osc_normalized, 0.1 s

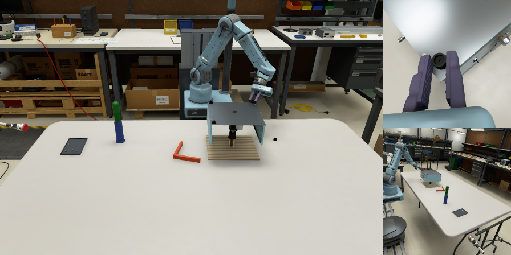R 532 223 214, 71 -49 -50, -57 -82 1, 18. Base. Camera 1881 -140 811, -87 4 -49, 4 100 1

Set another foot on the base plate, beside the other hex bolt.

[0.000, 0.000, -0.016, 0.000, 0.000, 0.000, 1.00, 0.000, 0.000, 0.000]
